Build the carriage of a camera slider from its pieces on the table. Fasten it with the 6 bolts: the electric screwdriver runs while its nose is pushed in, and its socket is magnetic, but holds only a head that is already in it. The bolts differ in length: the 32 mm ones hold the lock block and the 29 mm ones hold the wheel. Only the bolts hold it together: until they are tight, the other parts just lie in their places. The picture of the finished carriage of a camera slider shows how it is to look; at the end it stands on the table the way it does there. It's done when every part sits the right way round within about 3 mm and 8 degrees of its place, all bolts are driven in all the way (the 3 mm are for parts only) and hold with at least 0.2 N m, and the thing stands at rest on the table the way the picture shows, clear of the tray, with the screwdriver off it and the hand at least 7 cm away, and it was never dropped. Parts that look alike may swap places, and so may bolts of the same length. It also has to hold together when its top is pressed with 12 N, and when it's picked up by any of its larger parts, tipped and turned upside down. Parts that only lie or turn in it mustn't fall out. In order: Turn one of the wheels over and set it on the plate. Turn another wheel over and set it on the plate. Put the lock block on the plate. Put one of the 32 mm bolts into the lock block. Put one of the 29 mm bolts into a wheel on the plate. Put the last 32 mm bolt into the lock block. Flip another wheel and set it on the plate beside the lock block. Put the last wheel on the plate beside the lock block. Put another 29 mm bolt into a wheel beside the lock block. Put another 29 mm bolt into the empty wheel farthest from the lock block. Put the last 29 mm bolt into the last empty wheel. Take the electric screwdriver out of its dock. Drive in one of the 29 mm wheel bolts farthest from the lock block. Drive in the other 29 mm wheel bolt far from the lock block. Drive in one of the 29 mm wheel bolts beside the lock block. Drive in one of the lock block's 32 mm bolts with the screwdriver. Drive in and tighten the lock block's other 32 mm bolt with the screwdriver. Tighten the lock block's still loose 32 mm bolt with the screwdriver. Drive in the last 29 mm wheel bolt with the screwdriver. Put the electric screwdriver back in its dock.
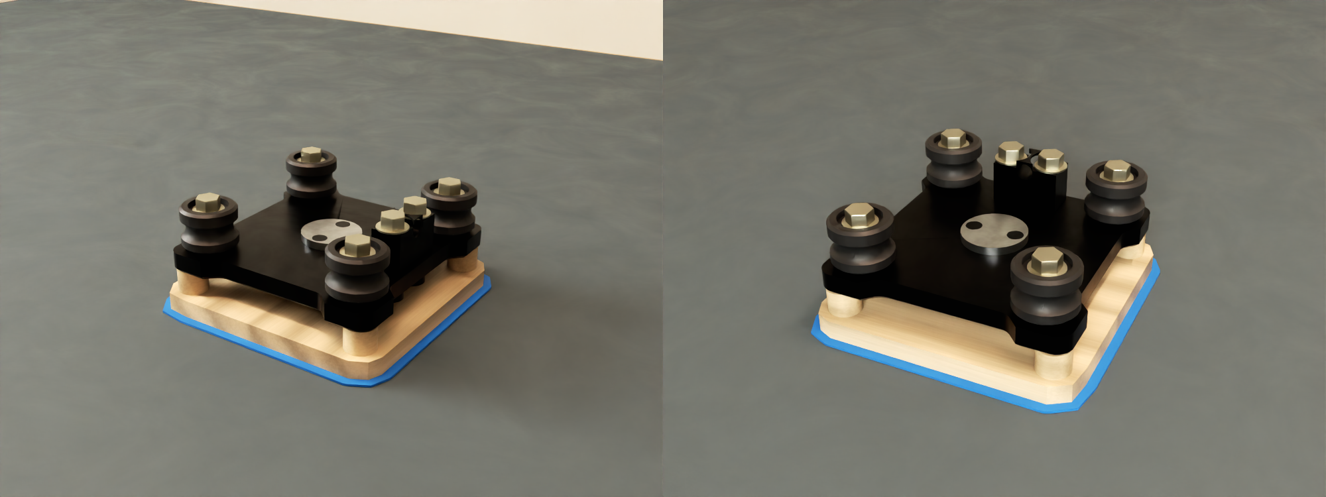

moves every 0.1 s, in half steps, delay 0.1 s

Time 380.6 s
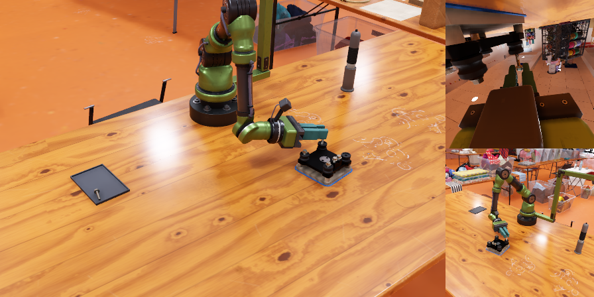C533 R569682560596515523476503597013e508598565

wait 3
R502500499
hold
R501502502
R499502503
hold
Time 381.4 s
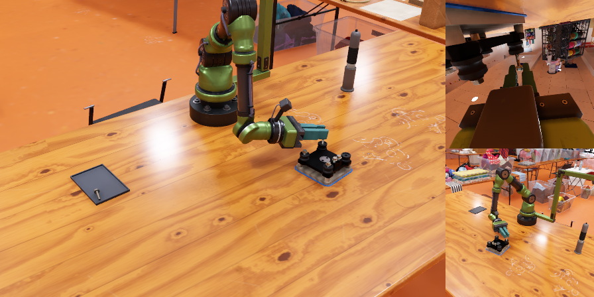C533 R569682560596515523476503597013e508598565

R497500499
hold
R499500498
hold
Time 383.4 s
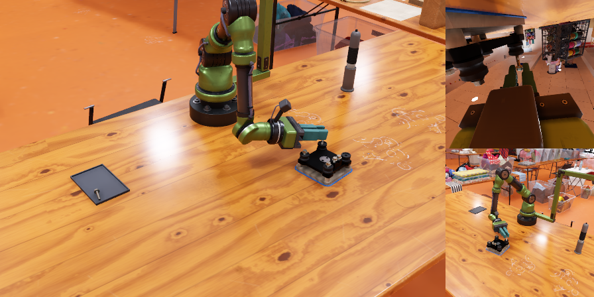C533 R569682559596515523476503597013e508598564

R500508500
R500510500
R500510500
R500510500
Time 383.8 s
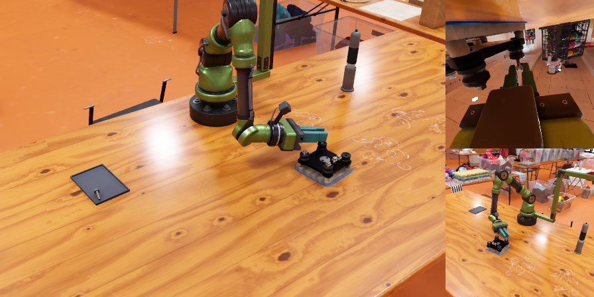C533 R569684559596514523476503597013e508600563

R500510500
R500510500
hold
hold
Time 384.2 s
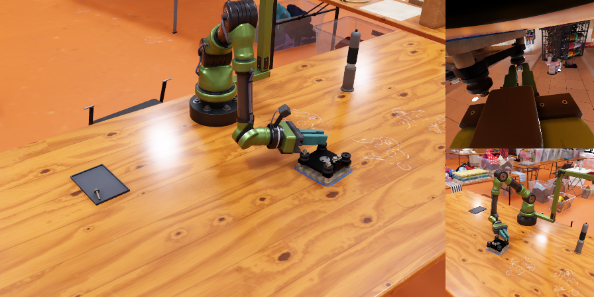C533 R569686559596514523476503597013e509602561

hold
hold
Re492502497
R500500500500500500514
R500500500500500500507
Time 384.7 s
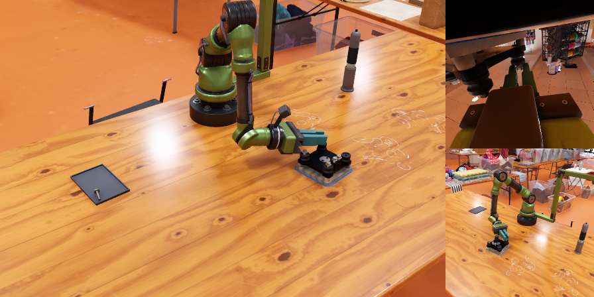C533 R569686559596514523476503597013e508602561

hold
hold
hold
R500498500
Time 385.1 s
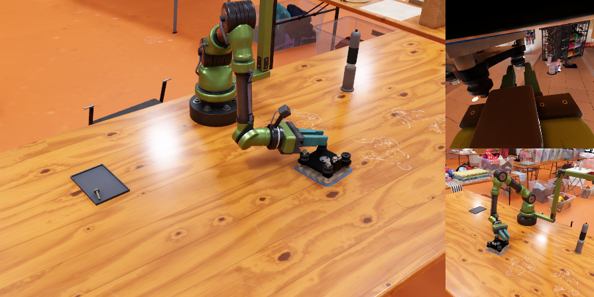C533 R569686559596514523476503597020e508602561

R500492500
R500482500
R500474500
R500480500
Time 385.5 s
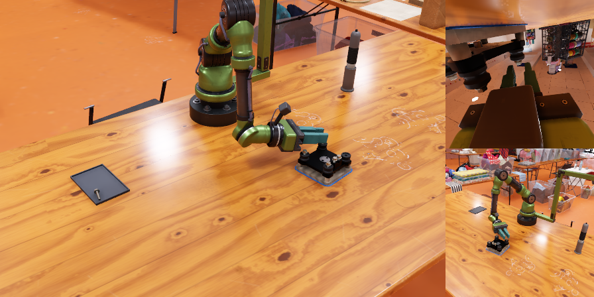C533 R569683559596514523476503597020e507599564

R500490500
R500496500
hold
hold
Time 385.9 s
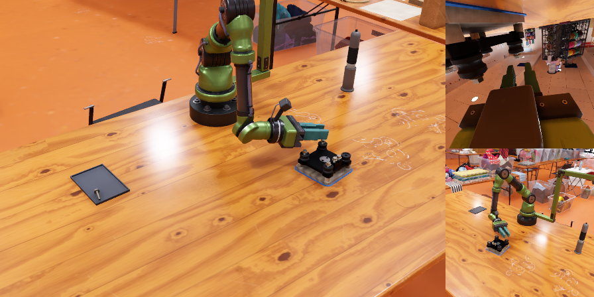C533 R569681559596514523476503597020e507598564

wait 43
R500498500
R497494495500502500500
R487486484501506502500
R476480470499510503500
R460476448500516504500
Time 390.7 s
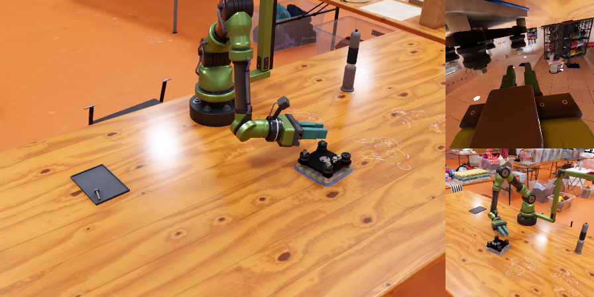C533 R566679556597516519480503598020e505595566

R447476433499522507500
R436482423499526507500
R430486421501528506504
R426490426502528508500
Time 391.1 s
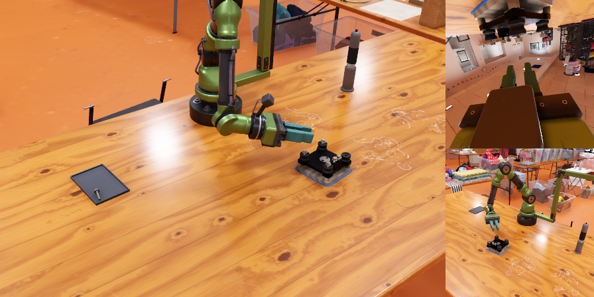C533 R553674540598521500499503600020e499591570

R422494430502528508500
R418496432501528506497
R414498438501526506500
R410500443502526508500
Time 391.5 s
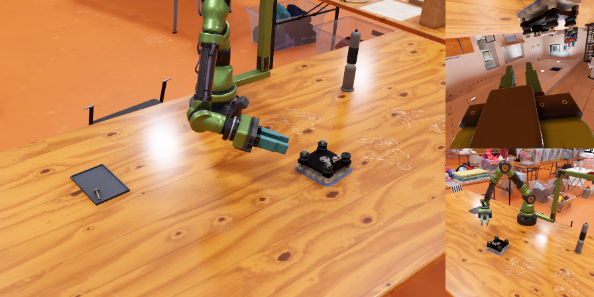C533 R535673525595526481519502598024e493590571

R407500446502526508500
R405502450502526508503
R401506456504526507500
R399508462503526505500
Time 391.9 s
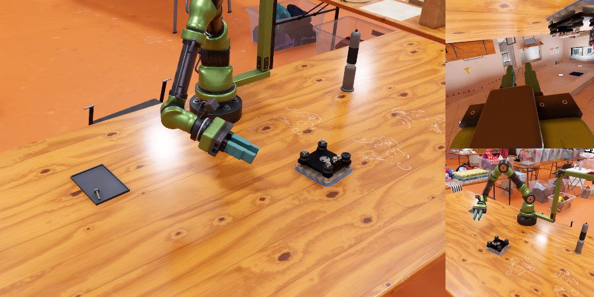C533 R513674514587532463538502592022e487590570

R400508466503526505500
R399510469504526507496
R397510474504526507500
R395512480505526504500
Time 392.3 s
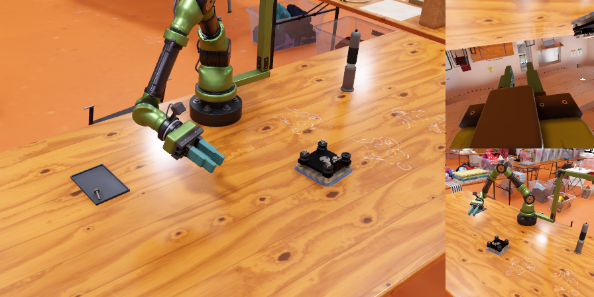C533 R488676507576537446557502582023e481592569

R393516483505524504500
R391516488505524504500
R394516494505526504500
R394518498505526506500e476522488
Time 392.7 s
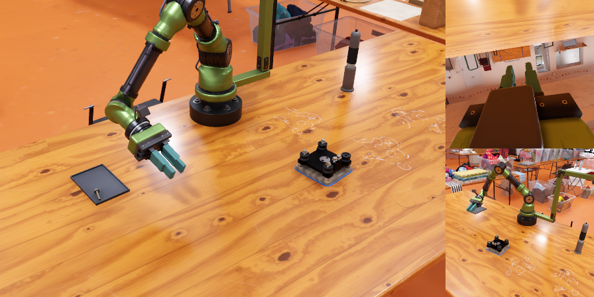C533 R467679504565541436570501571023e473596567

R394520503505524506500e483530480
R396522508505524504500e481534476
R396524513505524504500e481540476
R398526516505524504500e481548472
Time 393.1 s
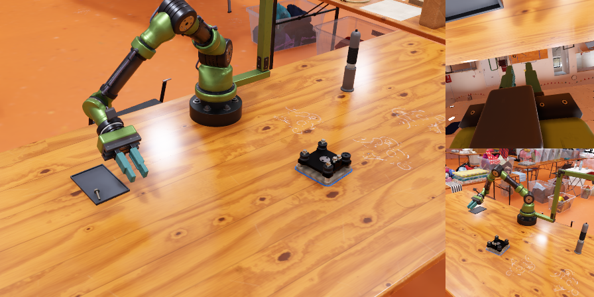C533 R443684506551546427582501557023e469604562

R402530519505522502500e479552472
R410534521505520502500e477558473
R424534519504518503500e483558475
R448530513502512504500e490550480
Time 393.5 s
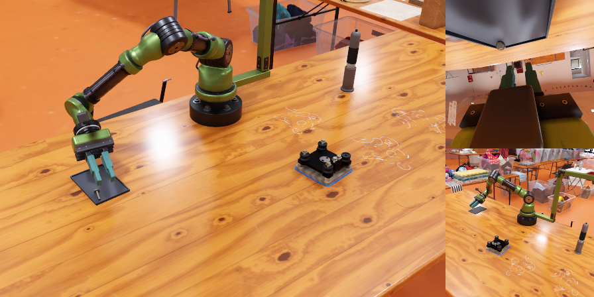C533 R424691510539549422589500545023e464616556

R470526507501508502500
R487516502
hold
R500502500
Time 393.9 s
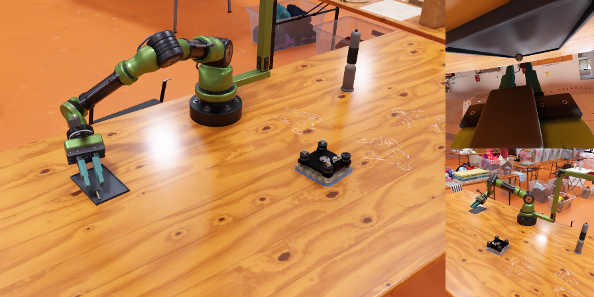C533 R419695511536550421591501542023e463621555

R500502500
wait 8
R501502502502500499497
R504504503
R504506503502500499507
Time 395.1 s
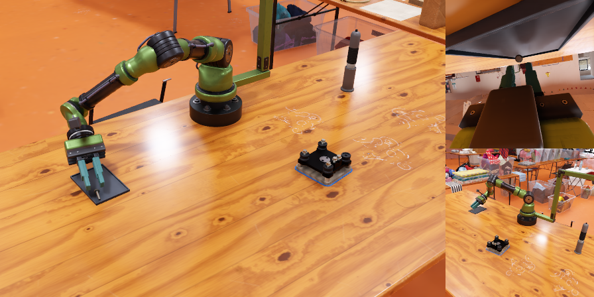C533 R420695512536551421591500541023e463621555

R504506503
R503508501
R502510499
R500512500
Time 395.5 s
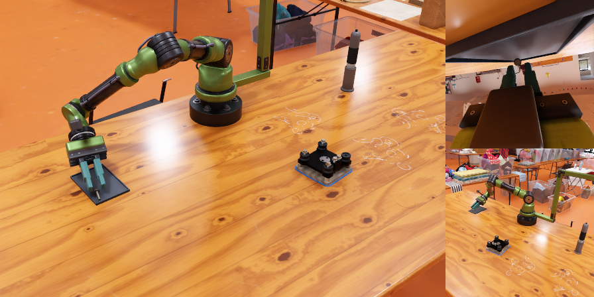C533 R420697512536551422591499542020e463622555

R498512501
R500510500
R500510500
R500508500
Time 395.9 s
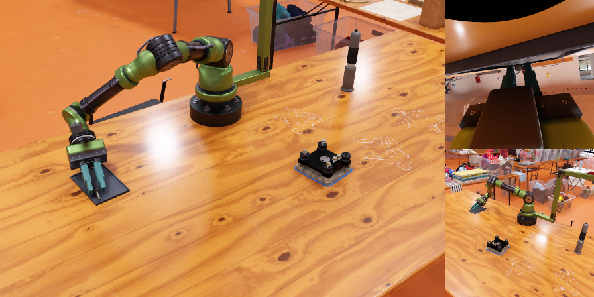C533 R420699512536550421591500541020e462623554

R500500500500500500500
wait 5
R500500500500500500480
hold
hold
hold
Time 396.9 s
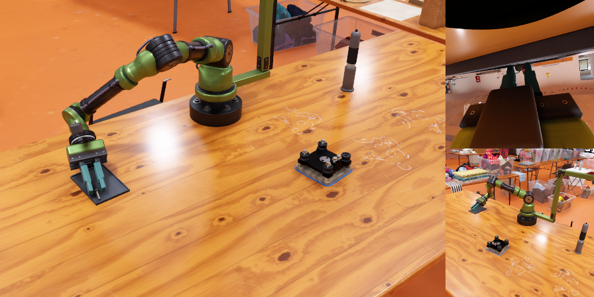C533 R420699512536550421591500541015e462623554

hold
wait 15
R500496500e506506495
R502488499e515508490
R505478497503498501500
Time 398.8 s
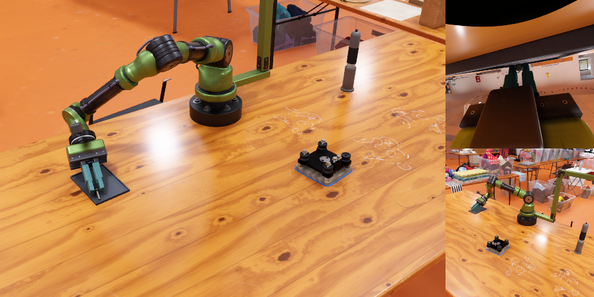C533 R420698512536550421591500541013e464624553

R519470493504492503500
R537466488506486504500
R555468481512478505500
R570470475514472506500
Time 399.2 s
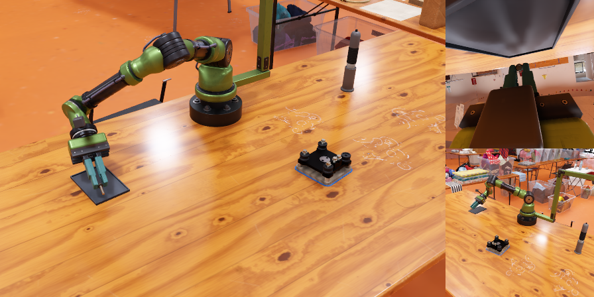C533 R428691509542556429586500551013e470618553

R578472473513470509500
R578474476513468512500
R579478480513468512500
R580480481513470512500
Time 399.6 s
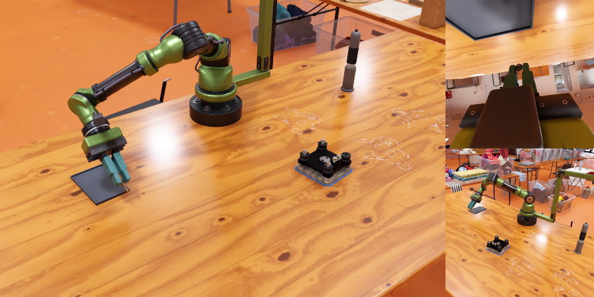C533 R445685504552566446572500569013e483612553

R579482484513470512500
R580482489513468512500
R579484491512468514500
R579486491510470515500
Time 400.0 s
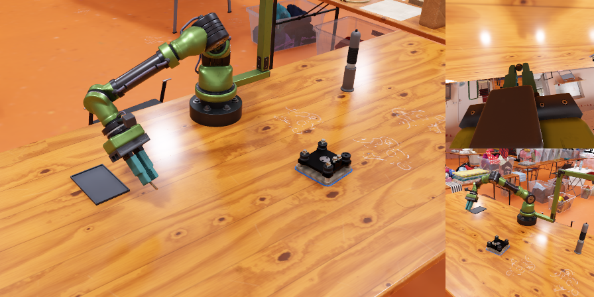C533 R461682501555575463556499583013e495608555

R580486493507470514500
R580486499507468514500e558492513
R580488502508468516500
R580490502506470517500
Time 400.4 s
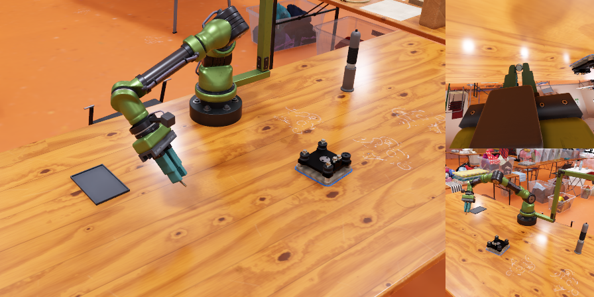C533 R481679501552584483532499595013e507606558

R578490503504470516500
R576490508504468516500
R575492511504468516500
R576492513502470517500
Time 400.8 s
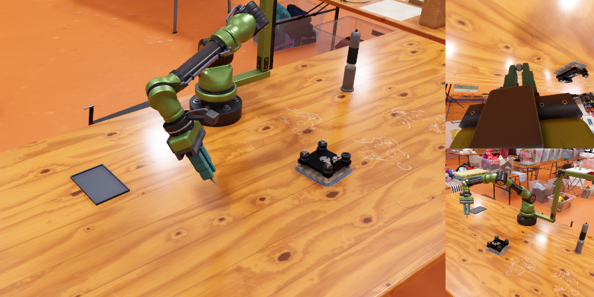C533 R496677502544590495512499599013e518603564

R574494514500470518500
R575494515500470518500
R574494518499470516500e551500534
R574494521499470516500
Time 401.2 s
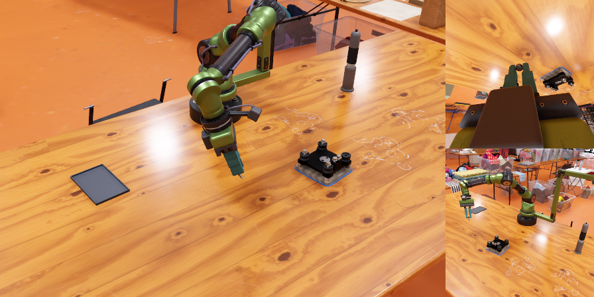C533 R514675506530595505486499599013e530602571

R573496523497470517500
R573496523496468518500
R571496524495468516500
R568498528495470516500
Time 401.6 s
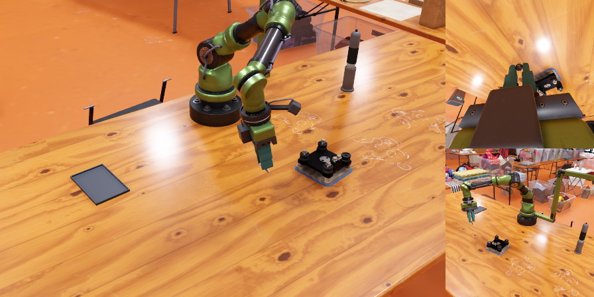C533 R530674511515599507463499593013e539602581

R567498531494470514500
R567498531492470515500e539504554
R565500534490470516500
R565502534489470514500
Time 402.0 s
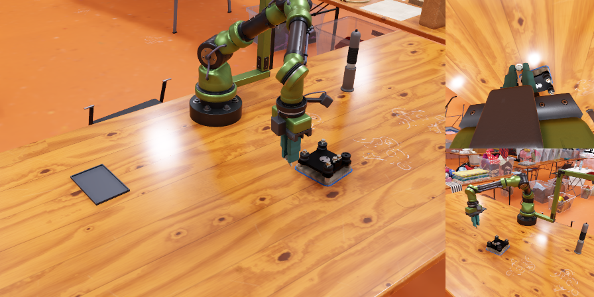C533 R545674518502600503443498582013e548602593

R564502537491470513500
R563504540489468514500
R562504542487468514500
R561504545486468512500e522508570
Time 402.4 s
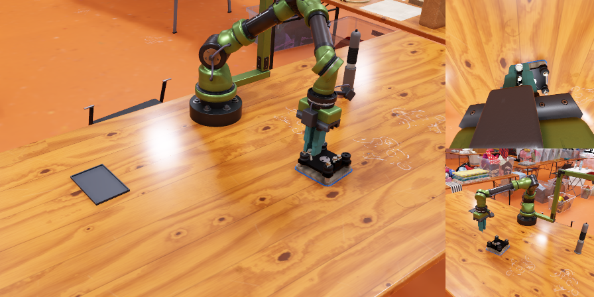C533 R559675527491599493425498566013e553602606

R559506546485468510500
R558510547485470510500
R556510548485470510500e498494557
R554512549485468510500e488482551
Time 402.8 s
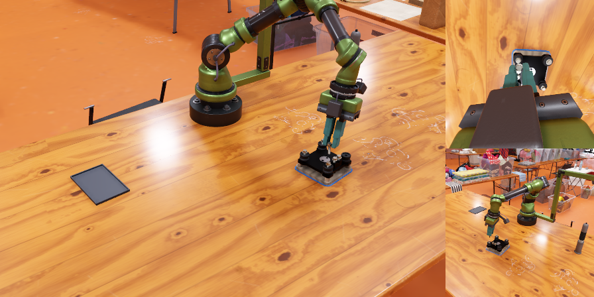C533 R572677537487597479412498547013e555603621

R551516546486470507500e477472534
R543520541487476505500e472466515
R533518530490482503500e477474503
R520518517496490500500
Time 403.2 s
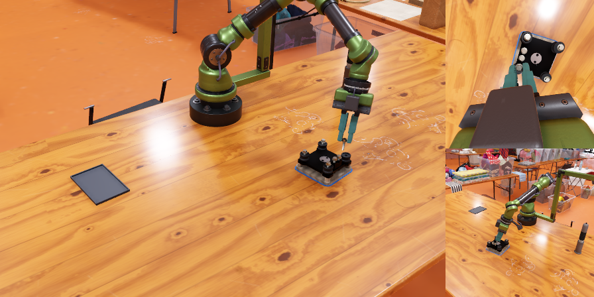C533 R581680545487594468405498531013e550597625

R507516505
R501510502500498500500e497498495
hold
R500500500
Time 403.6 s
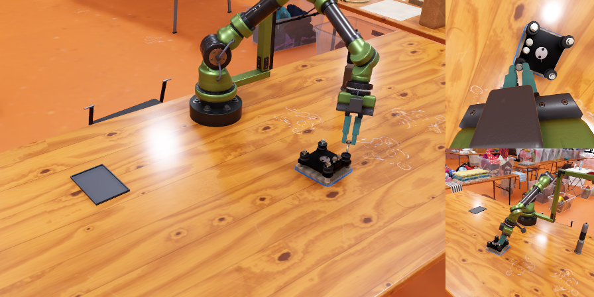C533 R583683547488593466404498527013e550597625

hold
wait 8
R499502498
R498506496
R498510496
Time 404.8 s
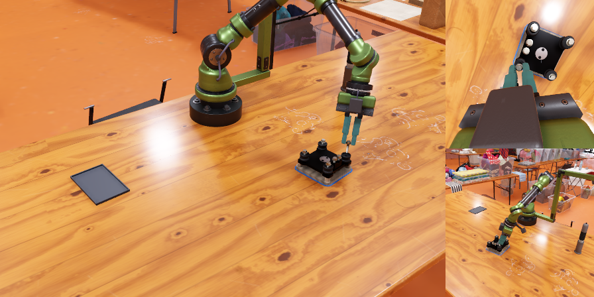C533 R582684546488593466404498528013e550597625

R499508498
R498506501
R498508501
R501508502
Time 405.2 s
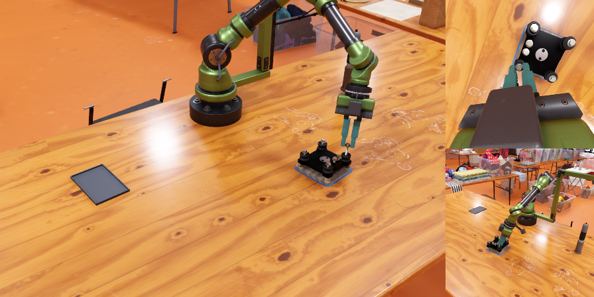C533 R582685546488593466404498528013e551597624

R500506500
R500506500
R500506500
R500506500
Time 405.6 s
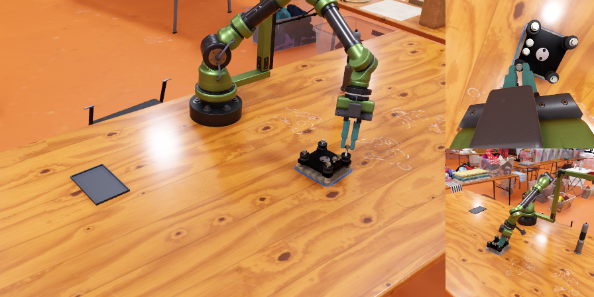C533 R582687546488593466404498528013e551598624

R500508500
R500508500
R500508500
R500508500
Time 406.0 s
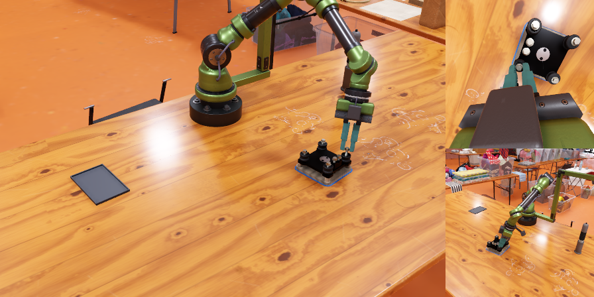C533 R582688546488593466404498528013e552599624

R502508499
R500506500
R500504500
hold
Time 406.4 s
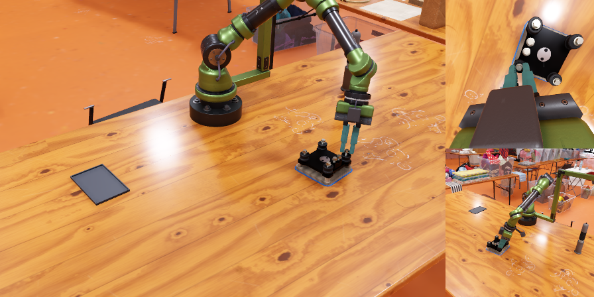C533 R582690546488593466404498528013e553599624

hold
hold
R500498500500500500515e484482477
R500498500500500500507
hold
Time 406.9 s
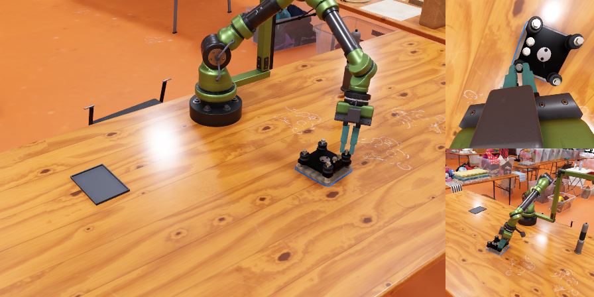C533 R582689546488593466404498528013e551597621

hold
hold
hold
hold
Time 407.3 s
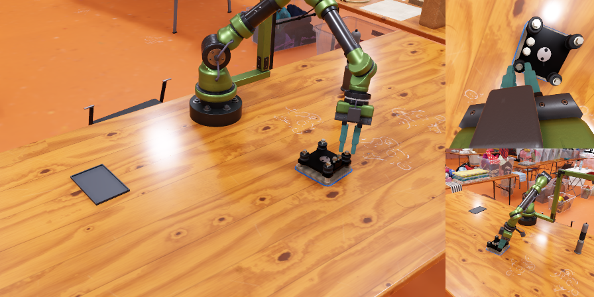C533 R582689546488593466404498528020e551597621

hold
R500496500e495494496
R500486500e488486490
R500476500e481482489
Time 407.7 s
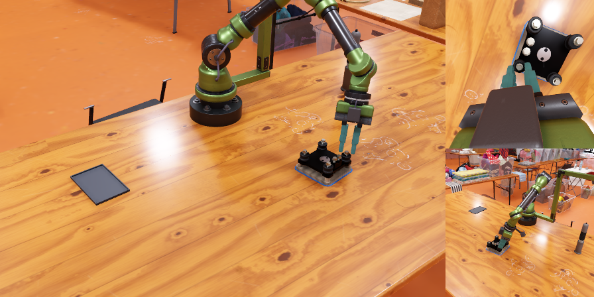C533 R582688546488593466404498528020e549596620

R500478500e484482490
R500486500
R500492500e493494495
hold
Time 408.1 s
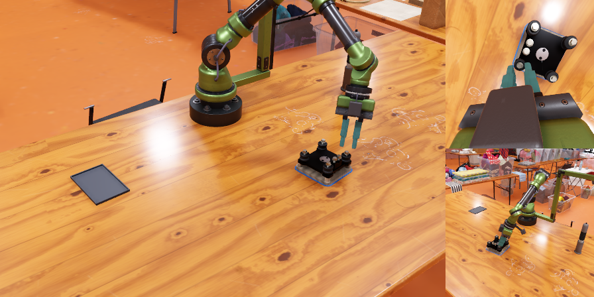C533 R582685546489593466404498528020e547593618

hold
hold
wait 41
R500498500
R499496503500500500505e493492495
